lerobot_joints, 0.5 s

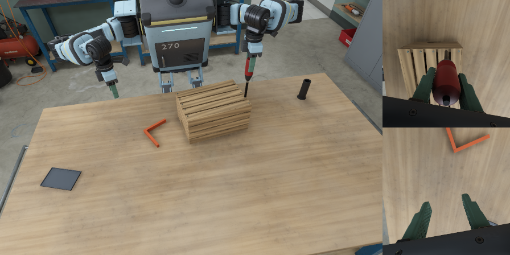R joints 109 65 -67 117 96 -107 -58, 429 -330 266, -1 0 -100, 94 35 -1, 52. L joints 134 52 -86 106 106 -103 142, 464 262 335, 0 0 -100, 100 -8 0, 37. Torso joints 417. Base. Camera 1332 -90 931, -68 7 -73, 15 99 -4
{"right_j1.pos": 109.3, "right_j2.pos": 65.3, "right_j3.pos": -67.0, "right_j4.pos": 116.9, "right_j5.pos": 95.7, "right_j6.pos": -106.6, "right_j7.pos": -58.4, "right_grip.pos": 47, "left_j1.pos": 133.6, "left_j2.pos": 51.8, "left_j3.pos": -86.5, "left_j4.pos": 106.3, "left_j5.pos": 106.1, "left_j6.pos": -103.5, "left_j7.pos": 142.3, "left_grip.pos": 33, "t1.pos": 417.1, "forward.pos": 0.0, "left.pos": 0.0, "turn_left.pos": 0.0}

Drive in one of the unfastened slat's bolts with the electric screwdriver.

{"right_j1.pos": 109.3, "right_j2.pos": 65.2, "right_j3.pos": -67.0, "right_j4.pos": 116.8, "right_j5.pos": 95.7, "right_j6.pos": -106.7, "right_j7.pos": -58.3, "right_grip.pos": 47, "left_j1.pos": 133.2, "left_j2.pos": 52.0, "left_j3.pos": -86.6, "left_j4.pos": 106.8, "left_j5.pos": 105.8, "left_j6.pos": -103.1, "left_j7.pos": 142.3, "left_grip.pos": 0, "t1.pos": 417.0, "forward.pos": 0.0, "left.pos": 0.1, "turn_left.pos": 0.0}
